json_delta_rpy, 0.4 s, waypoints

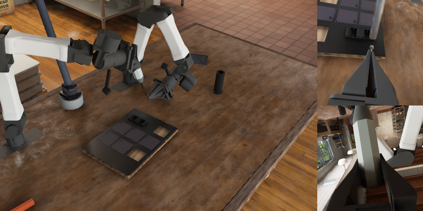R 293 98 272, -6 96 -26, -100 -6 0, 34. L 287 193 80, 0 -90 -43, -100 0 0, 2. Camera 1034 -653 883, -51 62 -60, 75 66 4

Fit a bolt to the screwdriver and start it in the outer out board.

{"right": {"grip": 0.32}, "left": {"position": {"x": 1.0, "y": -2.3, "z": 2.7}, "rotation": {"roll": -0.9, "pitch": 0.2, "yaw": 0.2}, "grip": 0.00}}
